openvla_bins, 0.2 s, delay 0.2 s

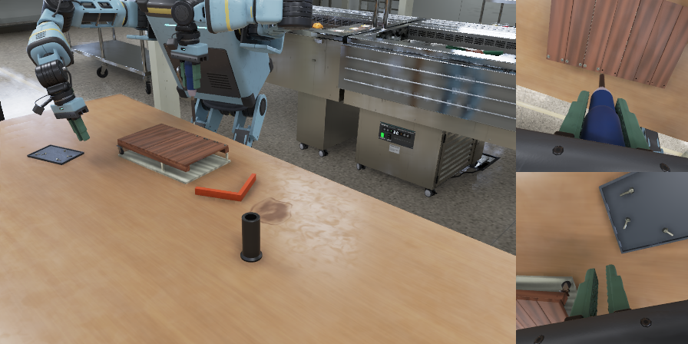R -550 -112 1480, 28 85 44, -81 -3 58, 12. L -202 -270 1431, 0 90 44, -79 -26 55, 34. Base. Camera 619, 0 -90 -44

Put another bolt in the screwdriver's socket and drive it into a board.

117 134 127 131 149 162 29 128 130 129 128 128 128 47 128 128 128
